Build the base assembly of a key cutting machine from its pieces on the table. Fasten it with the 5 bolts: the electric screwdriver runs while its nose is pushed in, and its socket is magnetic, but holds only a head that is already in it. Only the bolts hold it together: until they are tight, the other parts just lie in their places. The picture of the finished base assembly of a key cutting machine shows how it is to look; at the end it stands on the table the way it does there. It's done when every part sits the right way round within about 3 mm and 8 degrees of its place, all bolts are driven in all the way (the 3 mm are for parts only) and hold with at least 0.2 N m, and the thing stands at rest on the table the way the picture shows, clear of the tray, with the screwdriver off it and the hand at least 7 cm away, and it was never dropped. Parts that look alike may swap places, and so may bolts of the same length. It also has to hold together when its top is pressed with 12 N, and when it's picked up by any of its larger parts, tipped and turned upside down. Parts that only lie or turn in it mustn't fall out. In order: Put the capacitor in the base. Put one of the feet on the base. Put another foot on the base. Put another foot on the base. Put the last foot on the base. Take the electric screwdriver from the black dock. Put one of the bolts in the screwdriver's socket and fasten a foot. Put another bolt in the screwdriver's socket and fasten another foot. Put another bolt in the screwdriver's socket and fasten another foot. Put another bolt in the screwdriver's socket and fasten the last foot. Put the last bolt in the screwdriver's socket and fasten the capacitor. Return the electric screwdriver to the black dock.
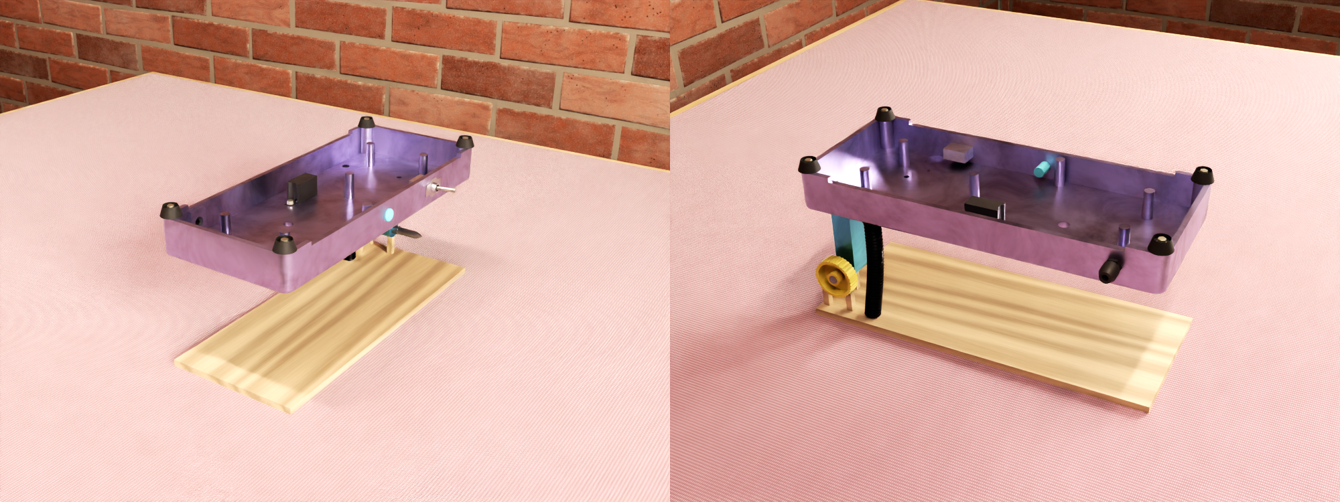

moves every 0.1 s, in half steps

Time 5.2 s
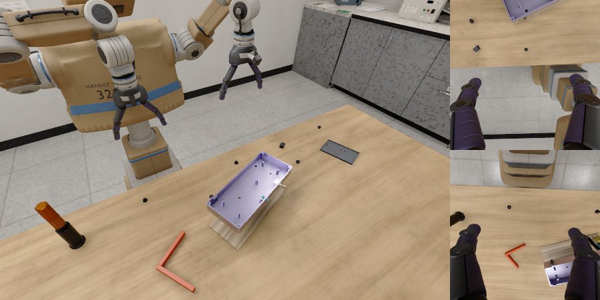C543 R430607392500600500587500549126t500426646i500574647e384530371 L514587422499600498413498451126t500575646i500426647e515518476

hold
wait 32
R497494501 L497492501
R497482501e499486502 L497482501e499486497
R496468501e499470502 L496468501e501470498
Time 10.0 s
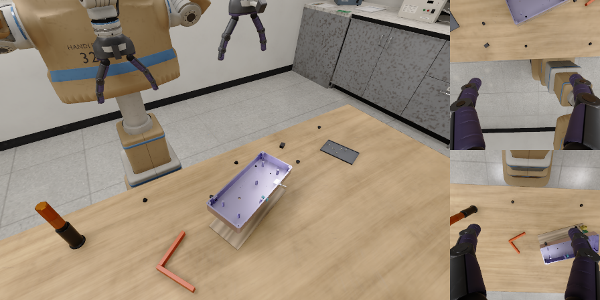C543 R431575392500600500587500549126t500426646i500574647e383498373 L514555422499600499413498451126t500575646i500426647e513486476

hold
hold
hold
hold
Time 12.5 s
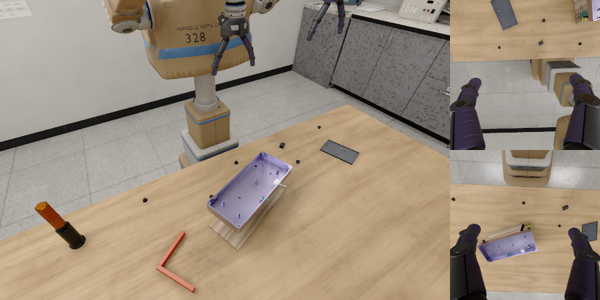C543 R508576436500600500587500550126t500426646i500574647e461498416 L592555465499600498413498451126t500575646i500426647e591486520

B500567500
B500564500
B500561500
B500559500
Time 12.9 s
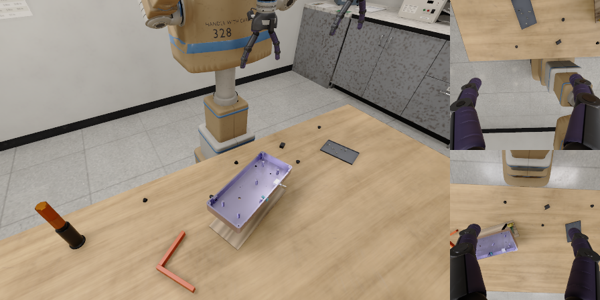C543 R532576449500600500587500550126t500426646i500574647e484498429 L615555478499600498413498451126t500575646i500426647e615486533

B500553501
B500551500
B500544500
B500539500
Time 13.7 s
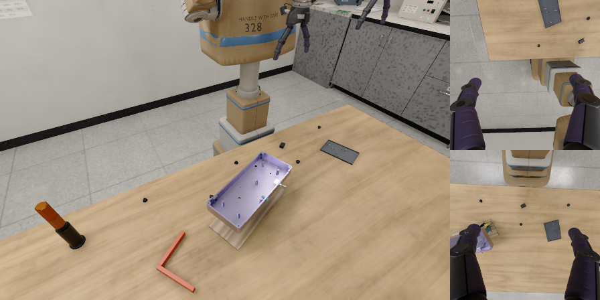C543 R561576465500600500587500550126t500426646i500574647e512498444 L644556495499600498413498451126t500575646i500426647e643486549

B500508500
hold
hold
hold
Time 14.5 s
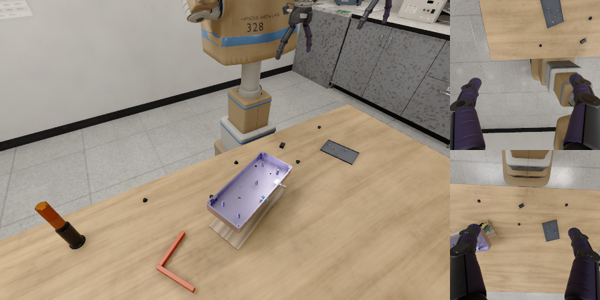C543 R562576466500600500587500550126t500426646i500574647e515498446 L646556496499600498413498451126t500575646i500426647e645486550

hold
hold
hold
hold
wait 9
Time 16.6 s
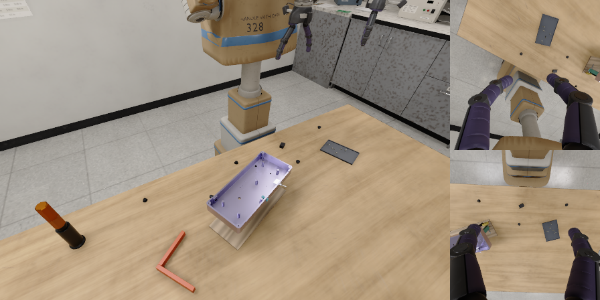C543 R562576466500600500587500550126t500426646i500574647e515498446 L638570488492599485464483408046t500539650i500477650e654496550

L461562464489410526500t500512496i500472497e530548493
L461564464490408530500t500516497i500470498
L461562464491410533500t500500498i500489498
L461564464494410538500t500501499i500495499
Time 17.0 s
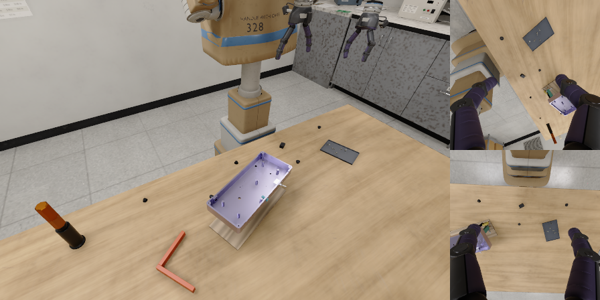C543 R562575466500600500587500550126t500426646i500574647e515498446 L629584481486595472530477407089t500554647i500449647e659506548

L463560465496416539500t500493500i500505500e519552485
L462562467498420539500t500487500i500515500
L464560467497422541500t500479498i500527497
L461564464500420546500t500472495i500539492
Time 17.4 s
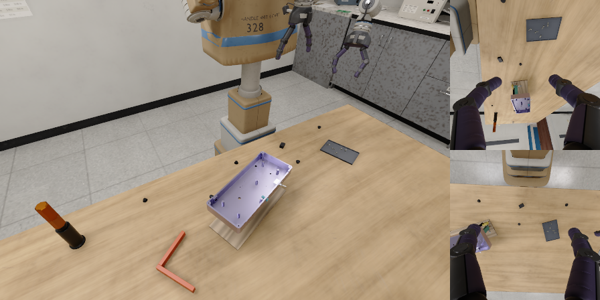C543 R562575466500600500587500550126t500426646i500574647e515498446 L621597473479590461580493441061t500540646i500462647e663517544

L462566467501420549500t500477495i500531492e512564481
L459566470502420553500t500510501i500486502
L456564475505422556500t500517503i500476505
L453566483506426559500
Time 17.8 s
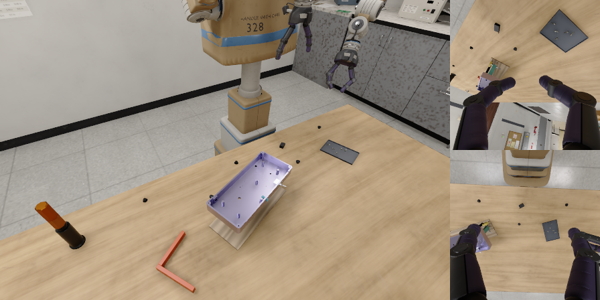C543 R562576466500600500587500550126t500426646i500574647e515498446 L612610466472582450596528493046t500534645i500471646e665531540

L449566490508428561500t500504501i500492501
L447566495509428564500i500498500e498588499
Re502500501 L447562495509432564500t500497500i500505500
L447560495509438564500t500492499i500512498
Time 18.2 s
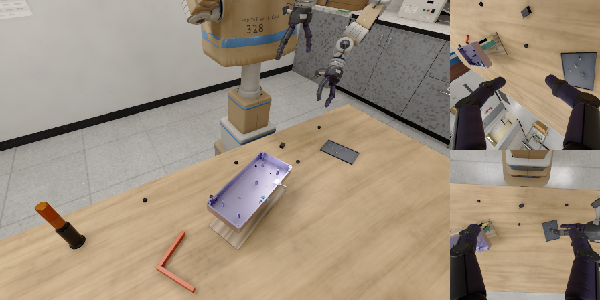C543 R562576466500600500587500550126t500426646i500574647e514499446 L602624463465572440565564540058t500538646i500463647e664548539

L449558496511442564500t500486497i500521495
L446566497513442569500t500480495i500527492
L447566495515444572500t500502501i500494502
L445564495514446574500
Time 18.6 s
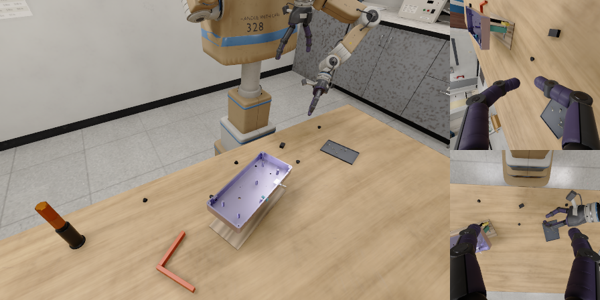C543 R562576466500600500587500550126t500426646i500574647e515498446 L592636461459561432508577564020t500522643i500485642e659567540

L442564496515448576500t500510503i500483505
L444564497517452579500i500493501
L446566497517456579500t500499500i500499500
L449566496517460577500i500501500e427580510
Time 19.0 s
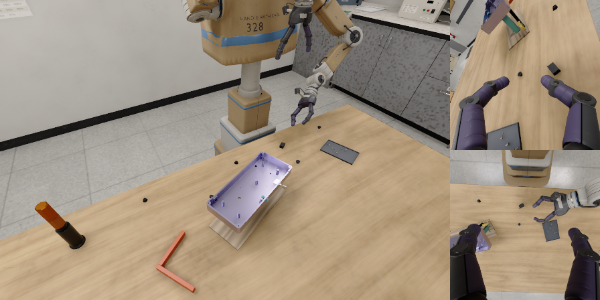C543 R562575466500600500587500550126t500426646i500574647e515498446 L581649460454546424446554565046t500532646i500469647e647587543

L451560495518464573500t500498500i500504500
L451556495516468573500t500492498i500513497
L458548499516474562500t500486497i500521494
L470534501511482544500t500500501i500499501
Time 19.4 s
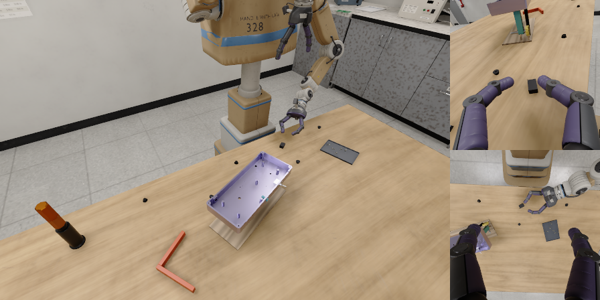C543 R562576466500600500587500550126t500426646i500574647e515498446 L573661459452532418416510553028t500524644i500480644e631600546

L481520500507490523500t500505502i500492502
L490508499503496509500
L496500501
hold
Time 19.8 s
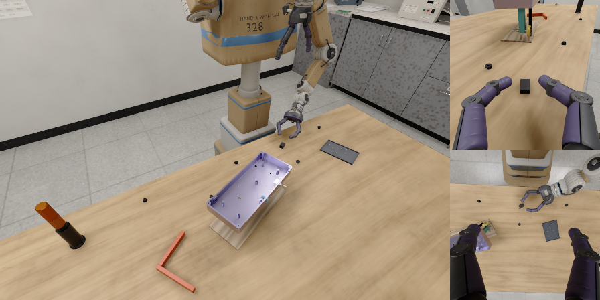C543 R562576466500600500587500550126t500426646i500574647e515498446 L571664458452530417413498549039t500529646i500473646e627603546

hold
hold
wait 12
L498498499
L497504497
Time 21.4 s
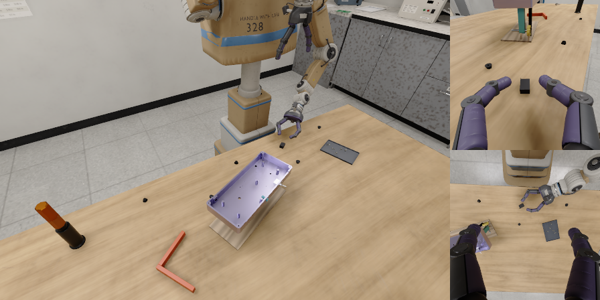C543 R562576466500600500587500550126t500426646i500574647e515498446 L571664458452530417413499550040t500529646i500472646e627603546

L494510492
L490520484499502497500
L488528479499504497500
L488530479
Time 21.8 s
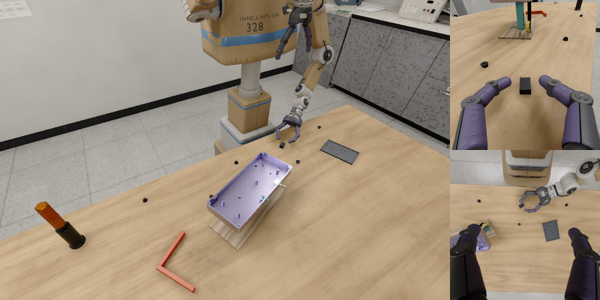C543 R562576466500600500587500550126t500426646i500574647e515498446 L569670455451529418414500551040t500529646i500472646e621604543

L488524484500502500500
L491518489
L494510494
hold
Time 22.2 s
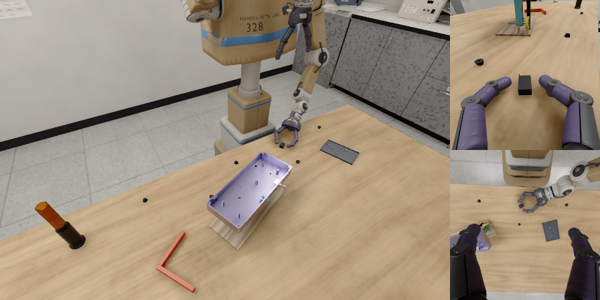C543 R562576466500600500587500550126t500426646i500574647e515498446 L568673452450529418414499552040t500529646i500472646e615606540

hold
L499498502
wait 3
L497498501
L497500501
L497502501
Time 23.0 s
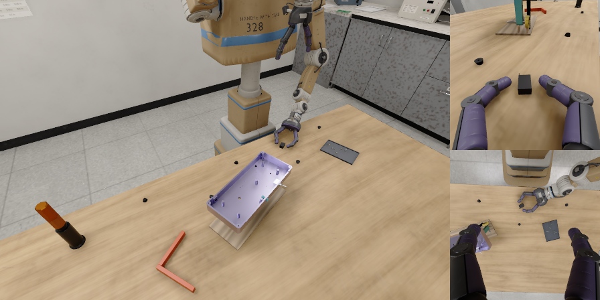C543 R562576466500600500587500550126t500426646i500574647e515498446 L568673453451529418414500552040t500529646i500472646e614606540

L497504501
L497506501
L497504501
L498502499
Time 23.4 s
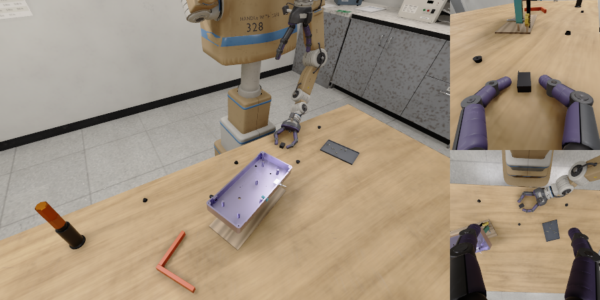C543 R562576466500600500587500550126t500426646i500574647e515498446 L568675453450529418414499552040t500529646i500472646e612606539

L497498501
L499496502
Lt500501500
hold
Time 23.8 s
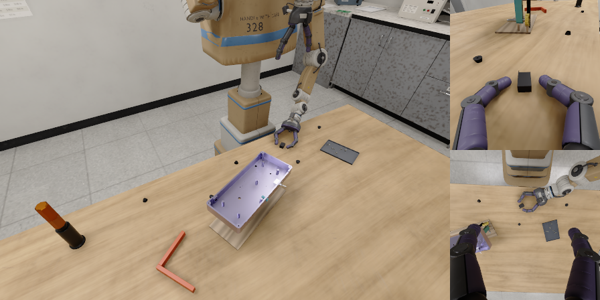C543 R562576466500600500587500550126t500426646i500574647e515498446 L568675453450529418414499552041t500529646i500472646e613606540

L497498501
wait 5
Lt500499500
Lt500495500i500504500
hold
Lt500495500i500504500
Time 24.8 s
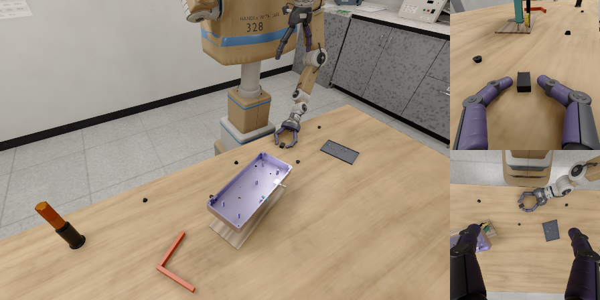C543 R562576466500600500587500550126t500426646i500574647e515498446 L568675453450529418414499552034t500526646i500475646e613606540

Lt500495500i500504500
Lt500495500i500504500
Lt500495500i500504501
Lt500494500i500504501
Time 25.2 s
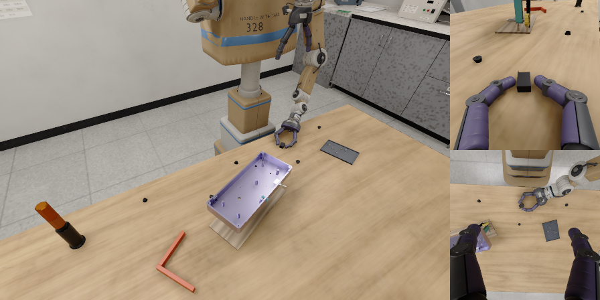C543 R562576466500600500587500550126t500426646i500574647e515498446 L568675453450529418414499552026t500521646i500479647e613606540

Lt500494500i500505500
Lt500494500i500506500
Lt500494499i500506499
Lt500493500i500506500
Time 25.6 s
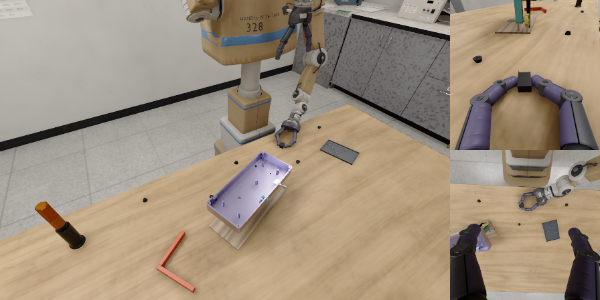C543 R562576466500600500587500550126t500426646i500574647e515498446 L568675453450529418414499552017t500516647i500483647e613606540

Lt500496499i500504499
Lt500494497i500509496
Lt500491495i500514494
Lt500490495i500514494
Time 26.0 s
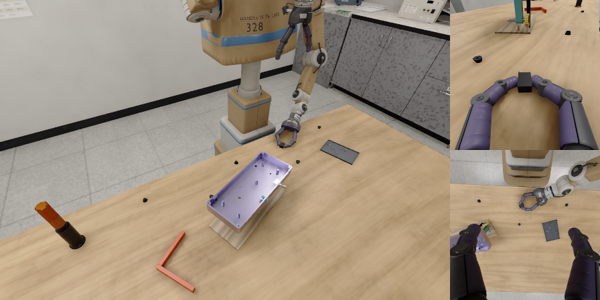C543 R562576466500600500587500550126t500426646i500574647e515498446 L568675453450529418414499552014t500515646i500484646e613606540

hold
hold
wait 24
R497494501500496500500t500501501i500498501 L499496502
R497486501499486497500t500506502i500490503e489482507 L499490502
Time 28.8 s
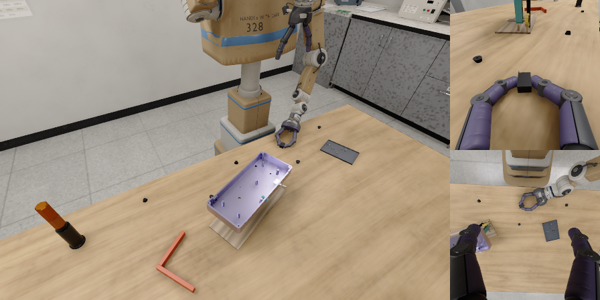C543 R562575466500600500586500550126t500426646i500574647e515498446 L568675453451529418414499552014t500515646i500484646e613606540

R498474499497472495500t500513504i500480505e477462513 L498482499501502498500t500491497
R499458497495454490500t500523505i500465505e461444523 L498472499497504495500i500514495
R502452488492436487500t500522504i500466503e452440526 L500466500490508484500
R507458471488420486500t500524501i500464498 L503466499481516469500
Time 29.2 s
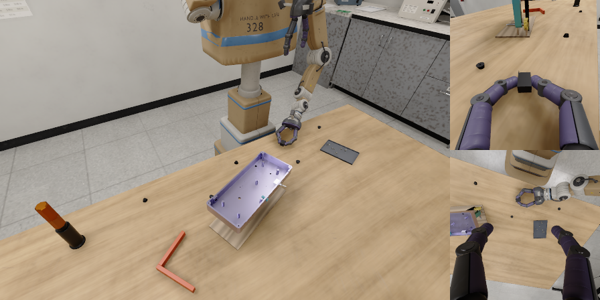C543 R563569464507600498567497574080t500447652i500543653e508488450 L568670453450530419416505554014t500515646i500484646e619605540

R514472456485410487500t500514498i500480496 L506468496471526453500
R519498449483410488500t500487495i500515495 L508476494463534440500
R518526451479410487500t500493495i500522496e480504479 L511478493455538431500
R510552468476414488500t500491496i500525497 L510482495453538432500
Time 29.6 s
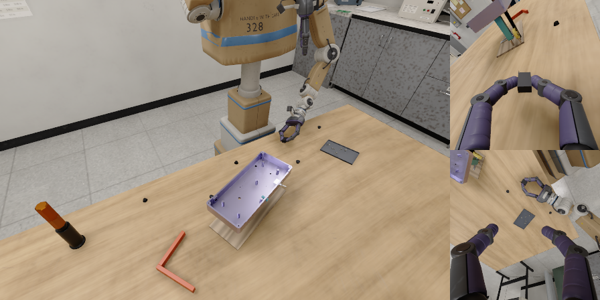C543 R568568453518598494509505600074t500448648i500539649e502485449 L569665452445531423441551563014t500515646i500484646e626600536

R503570484474416489500t500504498i500509498 L506482496454538435500
R500586494470414490500t500501499i500503499 L505480497452538434500e521472462
R499594496468412490500t500502500i500499500 L508480496448540433500
R499594496465414491500t500510499i500486499 L510480495446540432500
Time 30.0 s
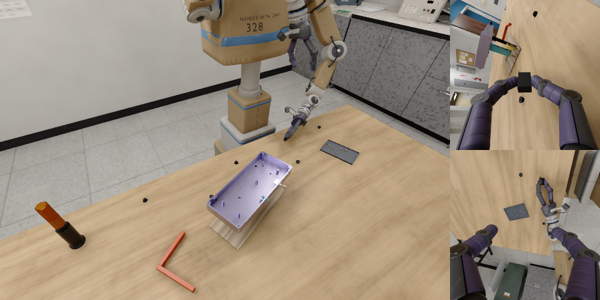C543 R571585450530595489451525584080t500451646i500548647e502491443 L570662451439532427490588547014t500515646i500484646e630595529

R497596495461414491500t500518498i500474497e526544477 L510480495444540432500
R497592497460418493500t500527495i500461491 L508480496443540435500e514480483
R496590499459422495500t500501501i500501501 L508480496443540437500e514486494
R497594497455420496500t500493502 L509480497439542436500
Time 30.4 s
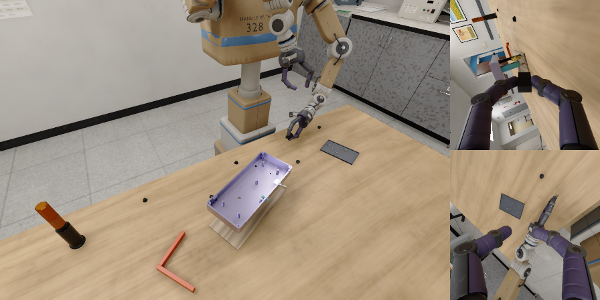C543 R572604448541590485416544532029t500473644i500518642e508501438 L572658451435533432542591503014t500515646i500484646e633590525

R497596495451422497500t500492502i500516504 L510478495438540438500e513482487
R497600495446422497500t500499500i500506501e517616455 L509480492437540440500e511484491
R497598497446424497500i500498500e490644440 L508480494435540441500
R497588497450432499500t500508499i500487498e470646444 L508478494433542441500e507484490
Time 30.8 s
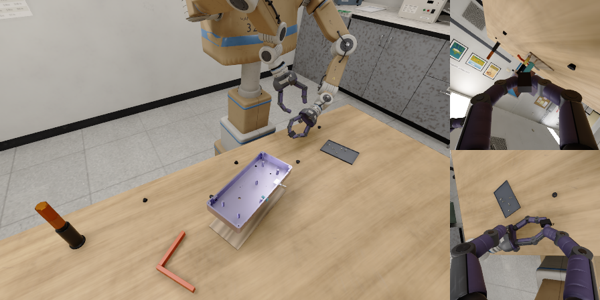C543 R574623447552583480417544467054t500464646i500534647e512523430 L575656450430532437568555452014t500515646i500484646e635587523

R494572498456444498500t500515497i500476494e462622462 L506478494434540443500
R496552501466460500500t500524493i500465487e464590476 L508480496433540447500e506486487
R497532501477474499500t500497501i500507502e471560484 L509480497431540448500
R500510500488488498500 L508476494432538451500e493486489
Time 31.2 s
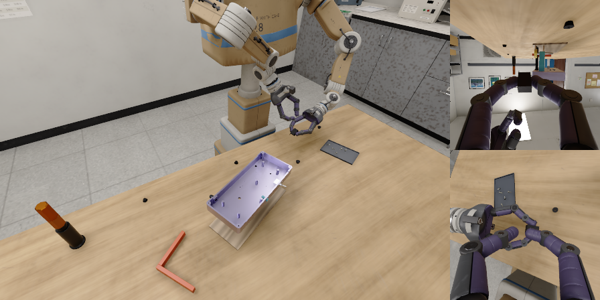C543 R574635447559578477432532434009t500483642i500508640e506541425 L577652448425531442560497420014t500515646i500484646e638583520

L507484498434538451500
L509480497431538454500e497490491
L510482495429540454500
L508480494426538455500e495494488
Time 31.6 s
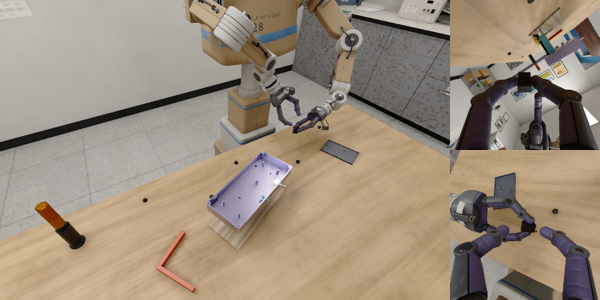C543 R574636447559577477433531432045t500468646i500530647e505543425 L579650447420530448527441424014t500515646i500484646e637581518

L508478494424538456500
L507480498429536460500e494496492
L505482497436532465500
L504486499453524476500
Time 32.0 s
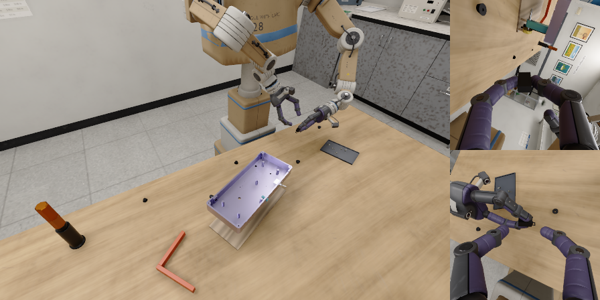C543 R574636447559577477433531432046t500468646i500531647e505543425 L582646445415528455490408461014t500515646i500484646e637579516

L502492501471516486500
L497494501
L497496501497502497500
hold
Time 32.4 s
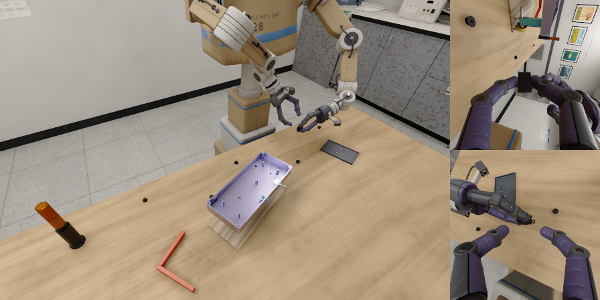C543 R574636447559577477433531432046t500468646i500531647e505543425 L582645445414528457482405475014t500515646i500484646e636579514

hold
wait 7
L497496501498500499500
R499500502
R504504501e494514498
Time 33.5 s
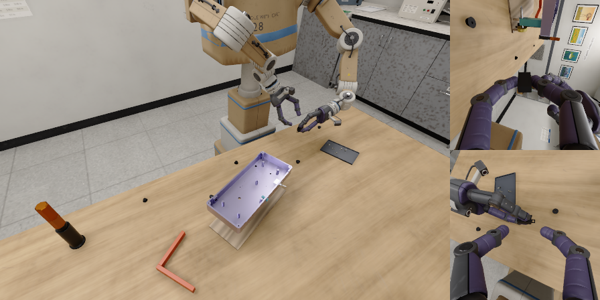C543 R574636447559577477433531432046t500468646i500531647e505543425 L582645445414528457482405475014t500515646i500484646e636579514

R511512499e492526498
R518520495502502501500e492534499
R523526493i500499500
R523526493503502499500t500504500i500493499e496538505 L497496503
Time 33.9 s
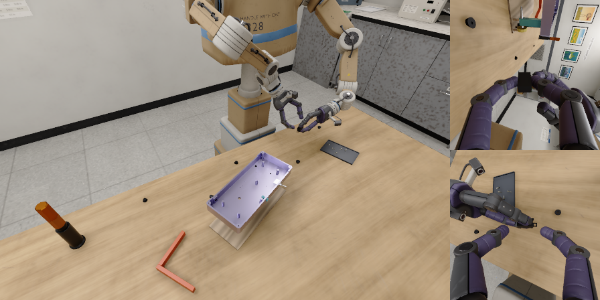C543 R578640446559578477432531433046t500468646i500531647e505549425 L582645445414528457482405475014t500515646i500484646e636579515

R520524496501502498500t500507498i500488497e492540504
R513516494t500512497i500482495
R508508496t500499501i500504501
R502504501
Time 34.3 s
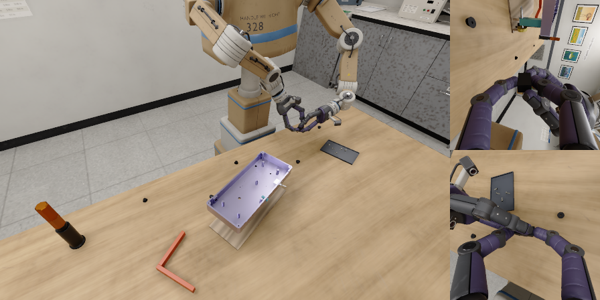C543 R581644445559577477432532434026t500477644i500519644e504554426 L582645445414528457481405475014t500515646i500484646e636579515

Rt500493502i500513503
Rt500497500i500506501
Rt500499500i500501500
hold
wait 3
